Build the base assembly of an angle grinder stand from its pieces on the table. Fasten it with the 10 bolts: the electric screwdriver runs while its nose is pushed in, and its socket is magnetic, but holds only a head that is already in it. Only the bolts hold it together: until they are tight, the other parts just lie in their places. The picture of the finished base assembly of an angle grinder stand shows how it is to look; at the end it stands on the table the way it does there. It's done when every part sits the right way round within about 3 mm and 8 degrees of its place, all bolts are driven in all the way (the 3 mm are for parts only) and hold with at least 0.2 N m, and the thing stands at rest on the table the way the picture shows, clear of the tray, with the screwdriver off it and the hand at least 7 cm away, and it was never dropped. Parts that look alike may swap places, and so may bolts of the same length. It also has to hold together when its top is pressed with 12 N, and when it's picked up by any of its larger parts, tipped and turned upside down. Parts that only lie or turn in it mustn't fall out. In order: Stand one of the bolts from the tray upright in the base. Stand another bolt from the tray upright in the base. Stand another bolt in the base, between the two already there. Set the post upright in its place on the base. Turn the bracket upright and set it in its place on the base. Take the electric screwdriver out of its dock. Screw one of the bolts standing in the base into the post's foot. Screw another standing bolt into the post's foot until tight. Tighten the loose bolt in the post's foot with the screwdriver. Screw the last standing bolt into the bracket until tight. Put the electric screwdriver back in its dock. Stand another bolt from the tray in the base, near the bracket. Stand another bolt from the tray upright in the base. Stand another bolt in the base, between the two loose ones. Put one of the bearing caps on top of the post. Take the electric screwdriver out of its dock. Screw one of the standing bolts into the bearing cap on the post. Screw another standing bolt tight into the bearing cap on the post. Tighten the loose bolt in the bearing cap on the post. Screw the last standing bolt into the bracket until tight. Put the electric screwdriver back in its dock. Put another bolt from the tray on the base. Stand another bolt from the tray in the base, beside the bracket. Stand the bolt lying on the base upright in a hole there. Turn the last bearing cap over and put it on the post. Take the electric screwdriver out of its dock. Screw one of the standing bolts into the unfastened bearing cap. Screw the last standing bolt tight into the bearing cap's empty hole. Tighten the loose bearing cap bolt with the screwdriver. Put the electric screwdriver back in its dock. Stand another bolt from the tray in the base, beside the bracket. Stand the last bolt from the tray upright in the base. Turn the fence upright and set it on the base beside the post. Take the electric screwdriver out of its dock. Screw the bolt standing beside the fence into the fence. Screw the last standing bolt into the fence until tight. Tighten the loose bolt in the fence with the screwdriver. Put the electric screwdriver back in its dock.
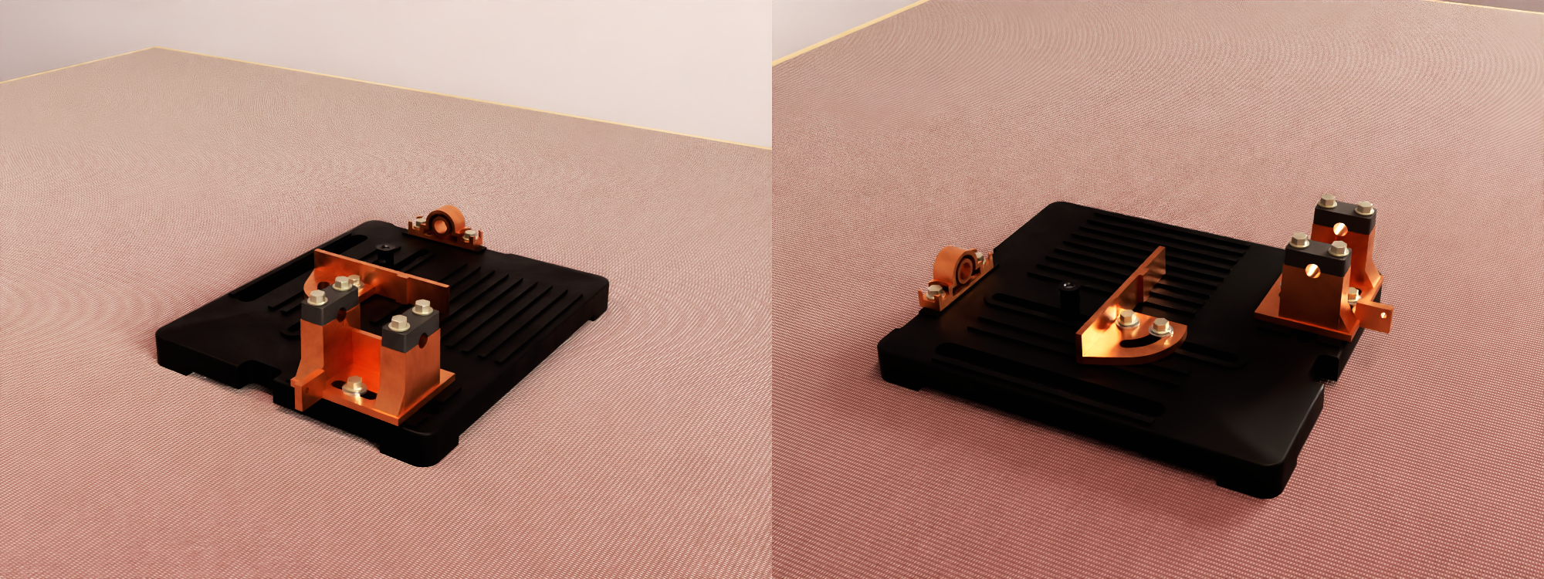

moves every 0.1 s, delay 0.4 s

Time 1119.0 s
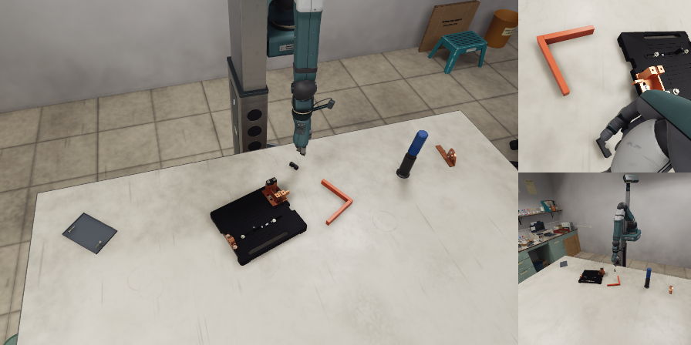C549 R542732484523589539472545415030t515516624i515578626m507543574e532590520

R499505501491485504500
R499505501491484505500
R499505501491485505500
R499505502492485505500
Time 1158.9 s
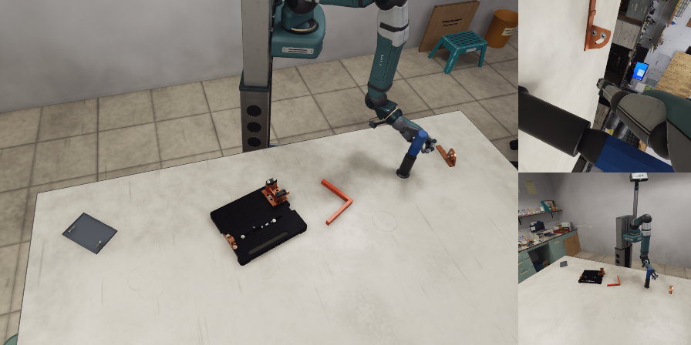C549 R633730467505544410600499505000t565595580i523580605m505584611e593616520

R498500497500501500500
hold
hold
hold
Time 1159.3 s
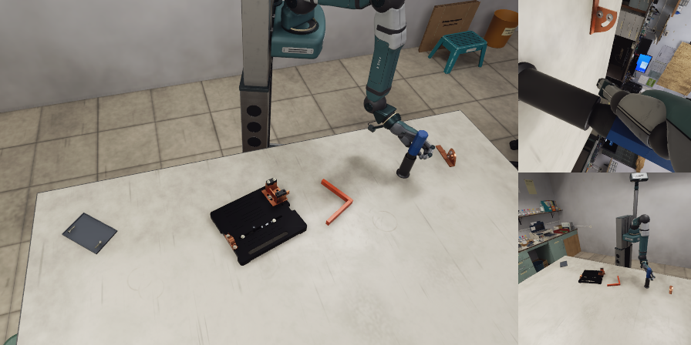C549 R630730463501544410600499501000t564596579i523580605m505584611e591616518

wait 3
Ri500487493m500486492
hold
R499501499i499488492m500486492
Ri500499500m500488490
Ri500502501m500489490
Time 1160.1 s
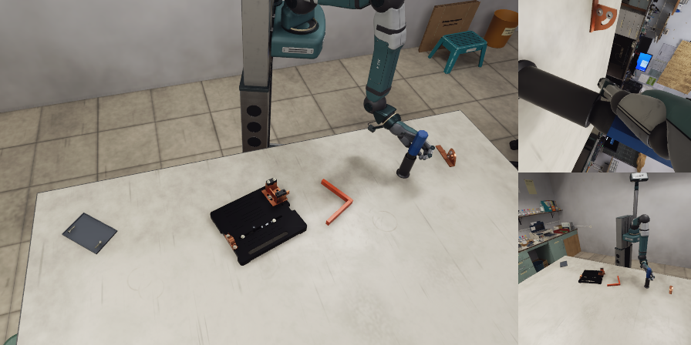C549 R630729462501544410600499501000t564596579i523580605m505584611e591616518

Rm500491489
R500501500m500493489
Rm500494489
Ri500497498m500499499
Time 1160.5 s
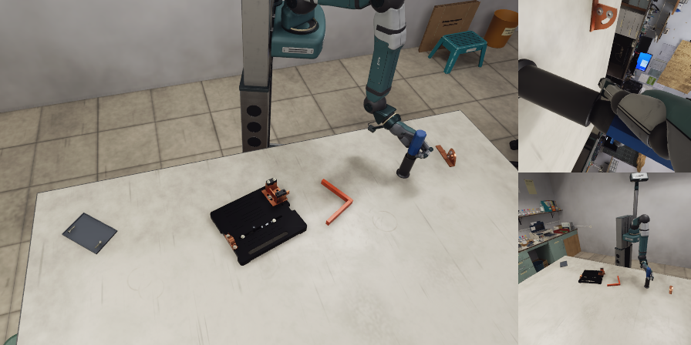C549 R630730462501544410600499501000t563597579i523569599m505565599e591616518

Ri500496497m500499498
Ri500494496m500498496
Ri499494495
Ri499493494m500497494
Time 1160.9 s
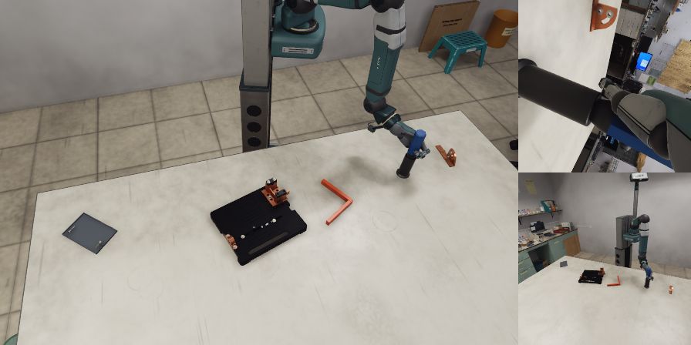C549 R630730462501544410600499500000t563597578i523571600m505556589e591616518

Ri499493494m500497494
Ri500493494m500497494
R501501501500499501500m500497494
R502501501m500497494
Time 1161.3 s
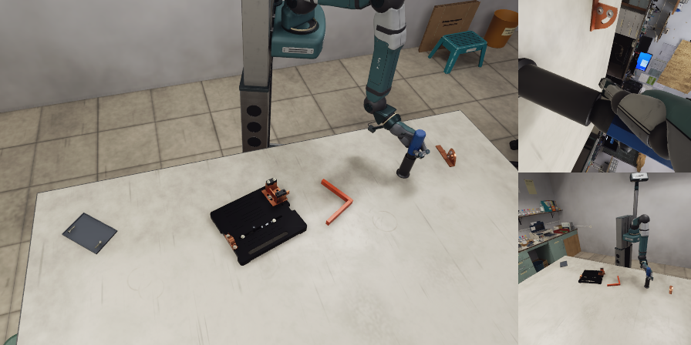C549 R630729462501544410600499500000t563597578i522566597m505555588e591616518

R503501501i500495494m500497494
R503501501i500495494m500497493
R503501501i500495495
R503501500i500495495m500498493
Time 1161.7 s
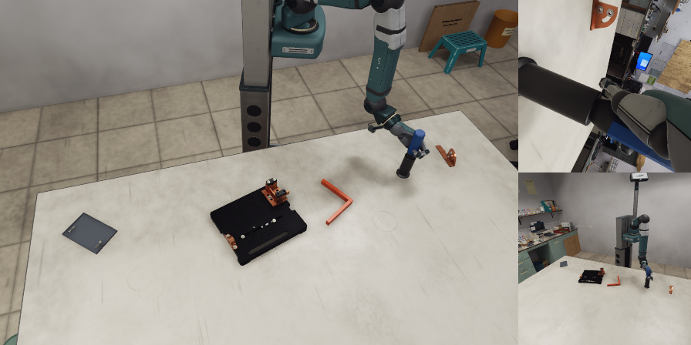C549 R630729461501544410600500501000t563597578i522563595m505551586e591616518

Ri500495495m500498493
R503501500i500495495m500498493
R503501499i500495495m500498493
R503501499i500495494m500498493
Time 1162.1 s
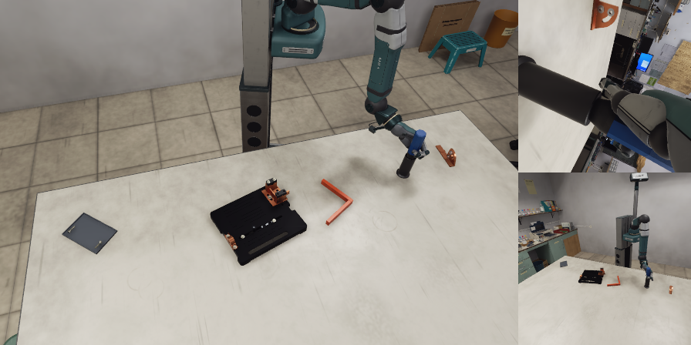C549 R631729461501544410600500501000t563597578i522560594m505548584e591616518

R504501499m500498492
R504501498i501495494
R504501498m500499492
R504501498i501496494m500499492
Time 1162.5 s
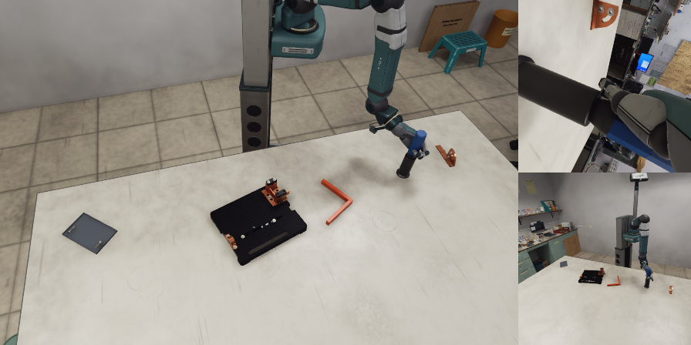C549 R631729461501544410600500501000t563597579i521557593m505546583e591616518

R504501497i501496494m500499491
Ri500496494
Ri500496494m500500491
R501500497i500496494m500500491
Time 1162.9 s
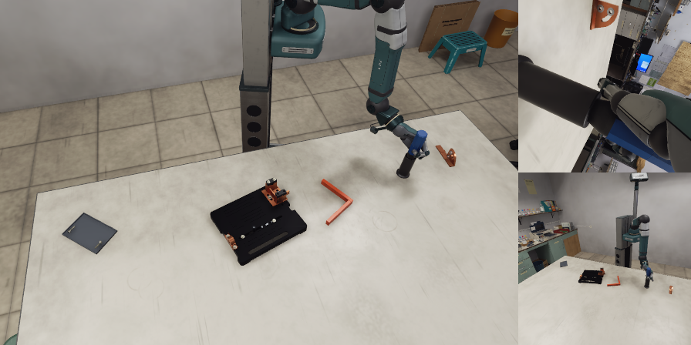C549 R632730460501544410600500502000t564596579i521553591m505542581e591616518

Ri500496493m500501491
Rm500501490
Ri500497493m500501490
Ri500497492
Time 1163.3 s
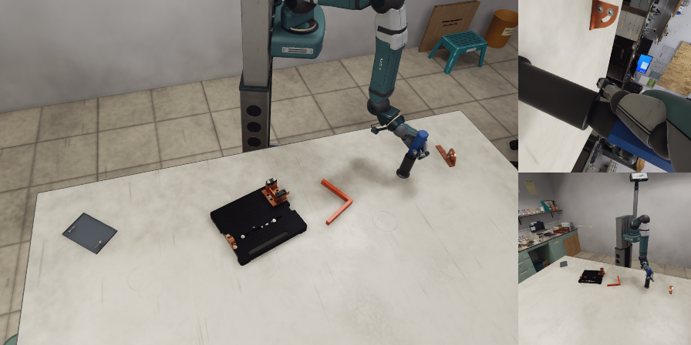C549 R633730460502544410600500502000t565595579i522550590m505539579e592617518

Ri500497492m500501490
R499495497i500497492
R499489498i500497492m500502490
R499478498i500497492m500502490
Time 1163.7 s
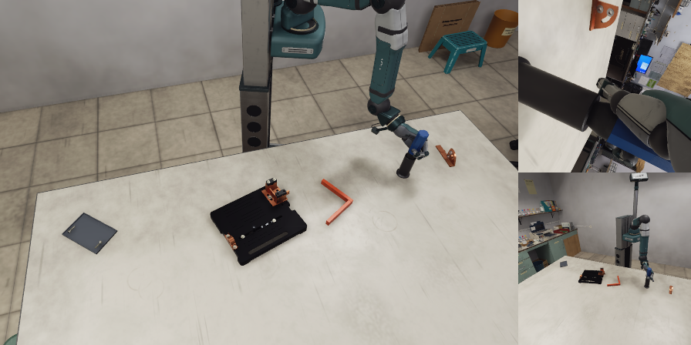C549 R633730460502544410600500502000t565595580i521547589m505537577e592617519

R498468499
R499462500i500497492m499502490
R499462501m499502490
R500463500i500497492m499502489
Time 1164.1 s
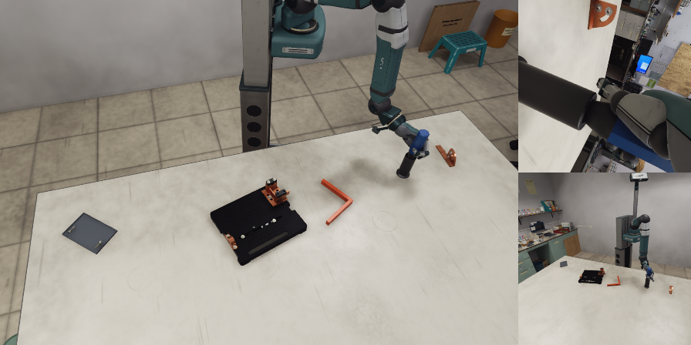C549 R633727460502544410600500502000t565595579i521545589m506535576e591613519

R500464500i500497491
R500469500
R499477500m500503489
R500487499i500498491
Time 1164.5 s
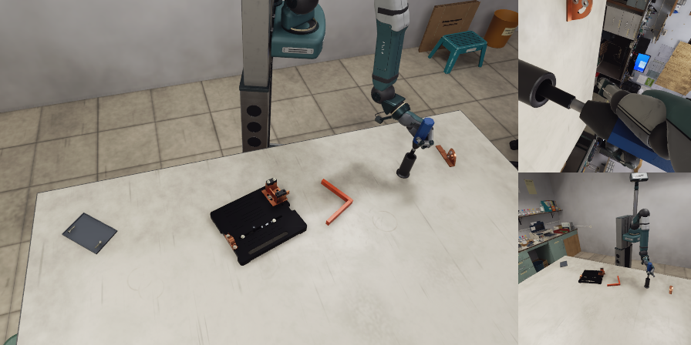C549 R633713460502543410600500502000t565596579i521544588m505534575e586600524

R500494499m500503489
Ri500498491
R500499501
hold
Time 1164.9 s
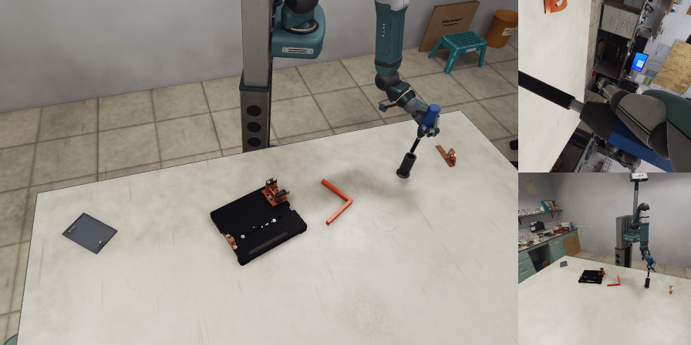C549 R633701460502543410600500502000t565596579i521543588m505533574e583592528

R500499501501500500500i500498491
Rm499503489
hold
hold
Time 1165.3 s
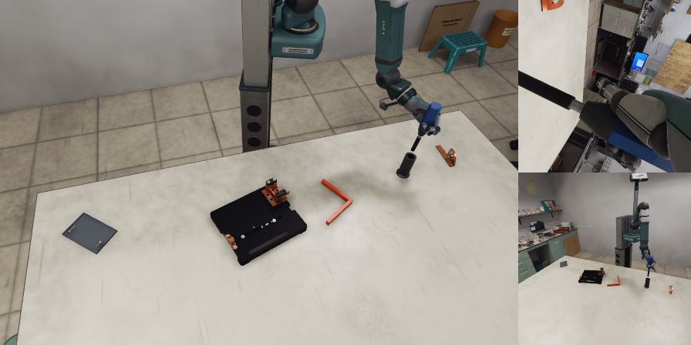C549 R633701459501543410600500502000t565596579i521542587m506532573e582592528

Ri501498491
Rm500504489
hold
Ri500498490
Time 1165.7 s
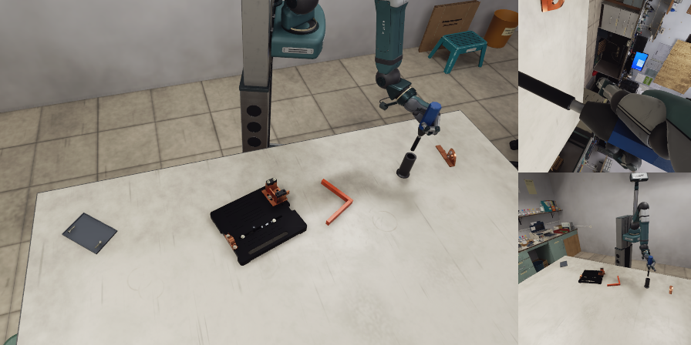C549 R633701459501544410600500501000t565596579i521541587m505532573e582592529

hold
Rm499504489
hold
hold
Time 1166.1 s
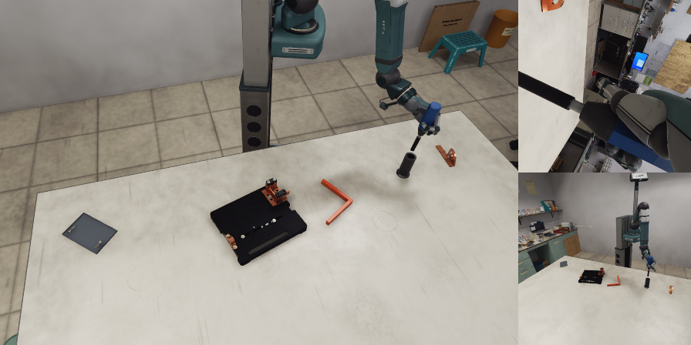C549 R633701459501544410600500501000t565596579i522541587m506531572e582592529

hold
Rm500504489
hold
hold
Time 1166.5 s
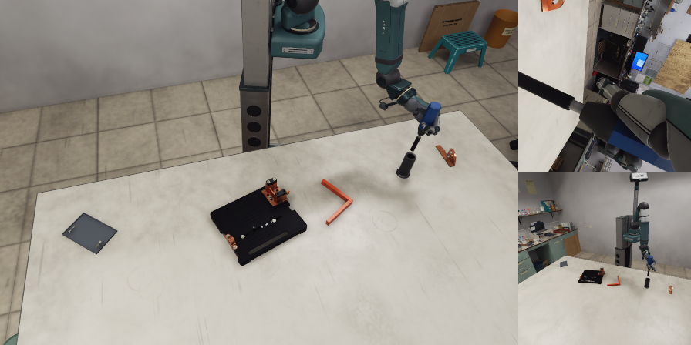C549 R633701459501544410600500501000t565596579i521540586m506531572e582592529

Ri500498490m499504489
hold
R498500498
R494500493501502500500m499504489
R486500486500504500500
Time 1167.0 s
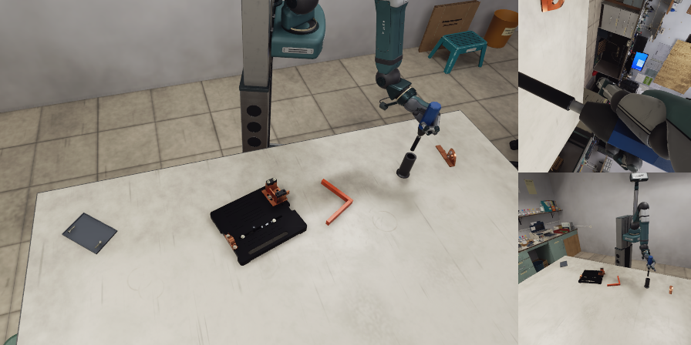C549 R633701459501544410600500501000t565596579i521540586m506531572e582592529

R477499478500506500500i501499490m500504489
R471499473500508500500
R468500470500508500500m500504489
R466500470500509500500i500499490
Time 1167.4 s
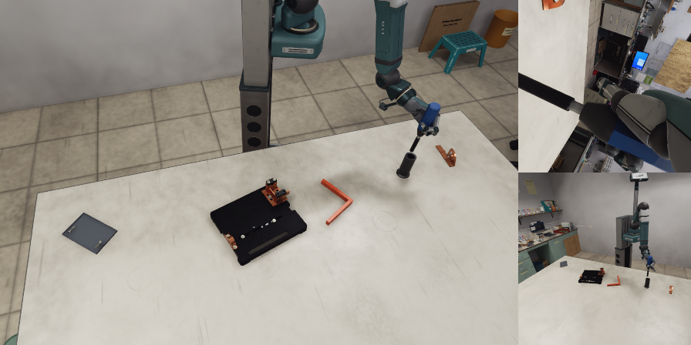C549 R631701457500544410600500500000t565596579i521539586m506530571e581592527

R464500470500509500500m499505489
R463499471500509500500
R462499473500508500500i500499490m499505489
R461499476500508500500
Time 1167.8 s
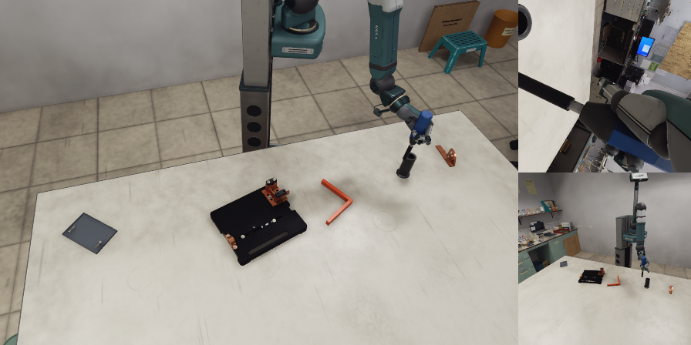C549 R617701445489543410599500488000t565596579i521538585m506529570e576593522

R461499477500508500500
R459500477500509500500m500505489
R458501478500509500500
R456500479500509500500i501499490m500505489
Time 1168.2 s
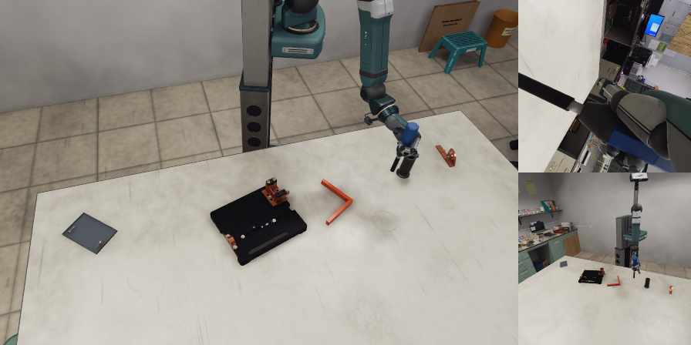C549 R604701435480542412597500477000t565596579i521538585m505529569e569595517

R456499481500509500500
R456500482500509500500m500505489
R455501483500509500500i500499489
R454501483500509500500
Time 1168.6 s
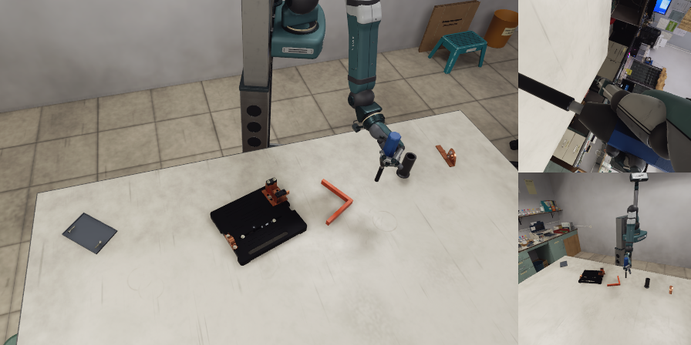C549 R584702425468542415594499465000t565596579i521538585m505529568e561596513

R453500485500509500500
R452500487500509500500
R451500489500509501500
R450500490500509501500
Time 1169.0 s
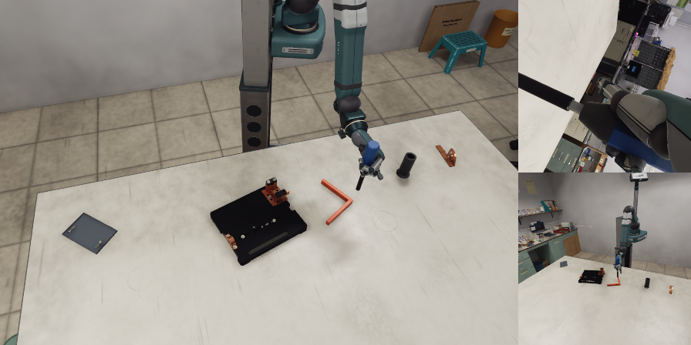C549 R568702418459541419589499455000t565596579i521537585m505528568e553598509

R450499491500509500500
R451499492500509500500
R451500494500509500500
R450500496500509500500
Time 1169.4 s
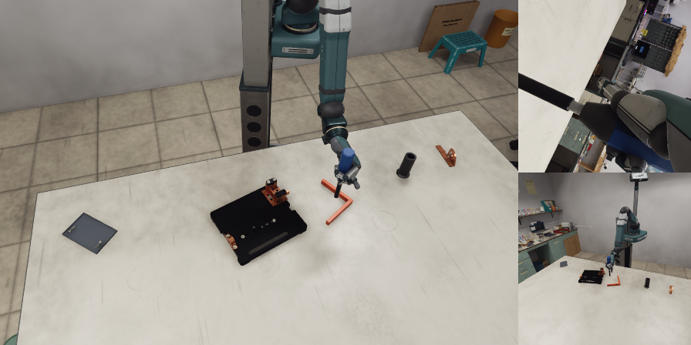C549 R548703413449541424583500444000t565596579i521537585m505528567e545599507

R449499497500509500500
R450500499500508500500
R452501500500508500500
R460506501500507500500
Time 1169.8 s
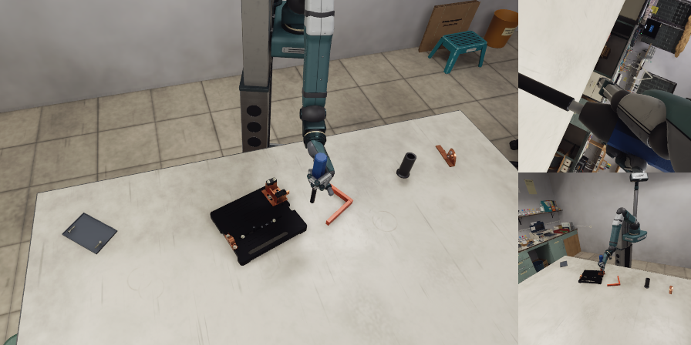C549 R525703410439540431575499434000t565596579i521537585m505528567e536601506

R471513503501505500500
R485521503
R494527502500501500500
R500529500
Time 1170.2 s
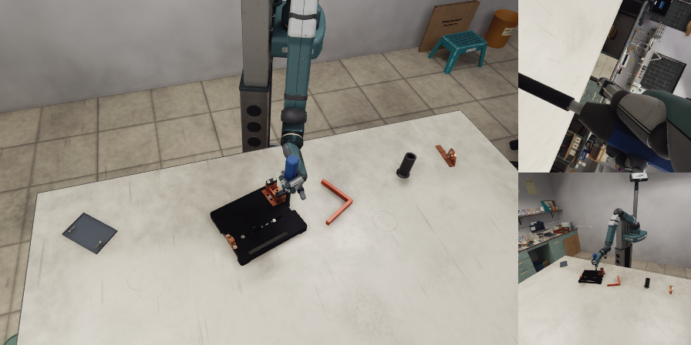C549 R508704410433539437568499426000t565596579i521537584m505528567e528603505

R501527499
R501521500
R501515501
R501508501
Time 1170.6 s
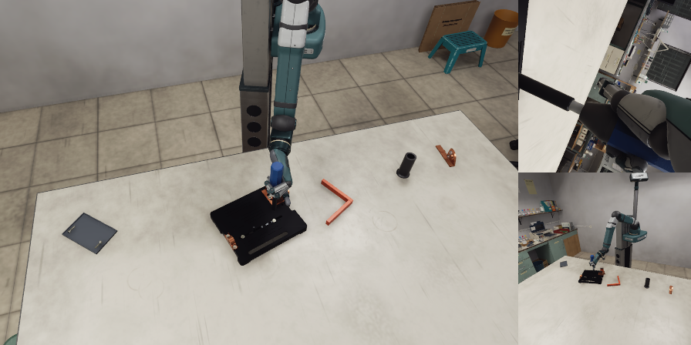C549 R502713410430539440565499424000t565596579i521537584m505528567e525611502

hold
hold
hold
hold
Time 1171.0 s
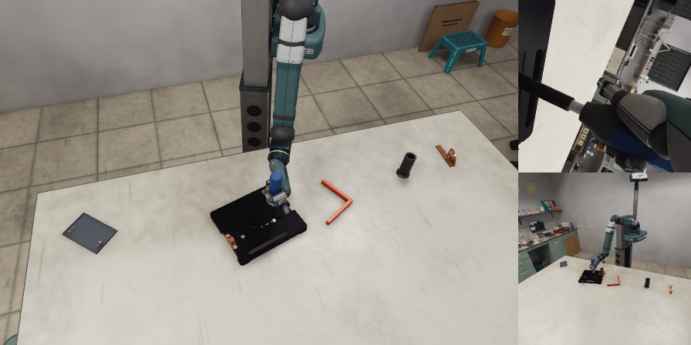C549 R502722410430539440565499424000t565596579i521537584m505528567e525618499

R501499500
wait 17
R501500500
R502502500
R502504500
R502504500
R502504499
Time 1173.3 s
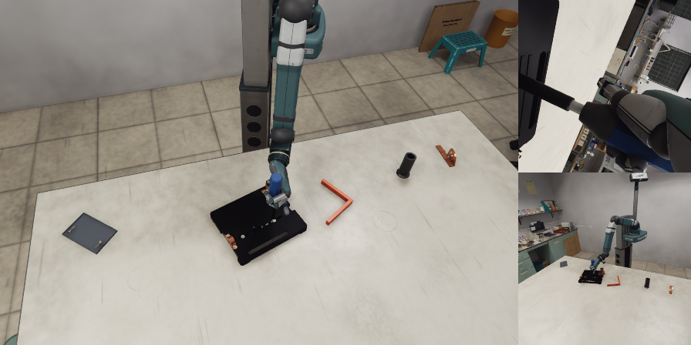C549 R502722410430539440565499424000t565596579i521537584m505528567e525618499

R501503499
R501503500
R500504501
R499505501
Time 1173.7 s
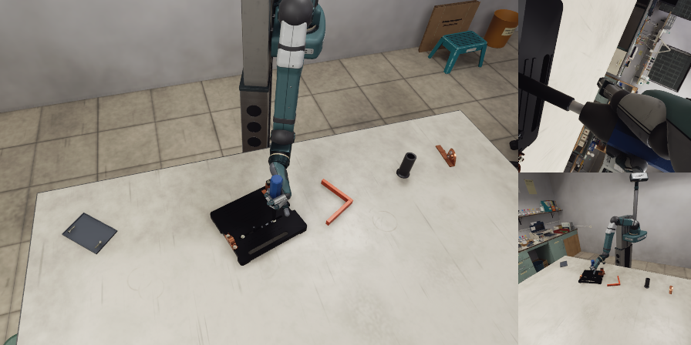C549 R502724410431539439565499424000t565596579i521537584m505528566e525619499

R498505500
R498505500
hold
R499502501500500500500
